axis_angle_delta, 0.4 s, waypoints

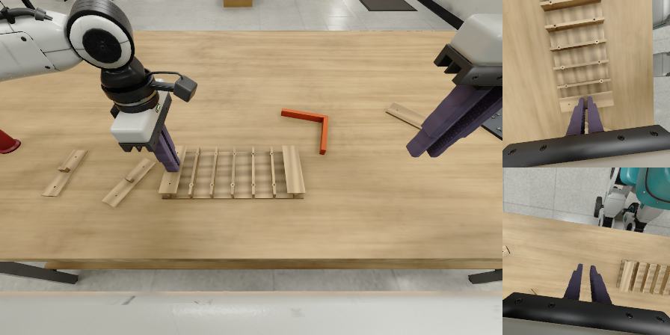R 350 -270 167, -1 1 -100, 0 100 1, 18. L 409 174 42, 0 0 -100, -100 -1 0, 7. Base. Camera 142 0 407, 58 0 -82, 0 -100 0

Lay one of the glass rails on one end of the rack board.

right position: 0.0 0.0 0.0; rotation: 0.72 -0.19 -0.66 0.1
left position: 0.0 0.0 0.0; rotation: 0.72 -0.47 -0.52 0.1; gripper: 2.1
base: 0.0 0.0 0.0
